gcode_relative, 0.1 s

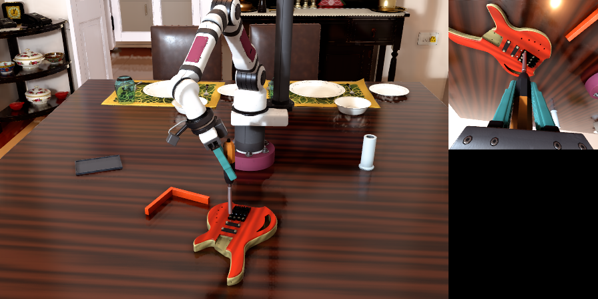R 397 -45 923, -9 43 -90, -98 -19 1, 27. Camera 1430 4 1467, -90 -6 -42, -6 100 -1

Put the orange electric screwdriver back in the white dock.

G91 G1 X-0.1 Y0.0 Z0.0 A0.0 B-0.1 C-0.6 S17.2
